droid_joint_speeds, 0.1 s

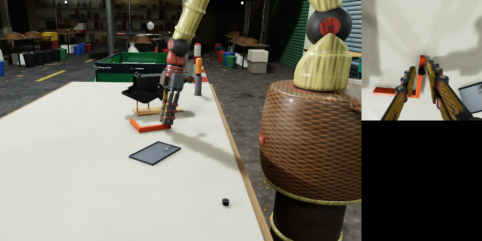R joints 20 17 45 93 31 20 -84, 547 -130 44, 17 12 -98, -59 81 0, 26. Torso joints 222. Base. Camera 461 969 400, 2 -95 -31, -100 -3 1

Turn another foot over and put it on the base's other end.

[0.01, 0.01, 0.00, -0.01, -0.01, 0.01, 0.00, 0.81, 0.000, 0.000, 0.000, 0.00]
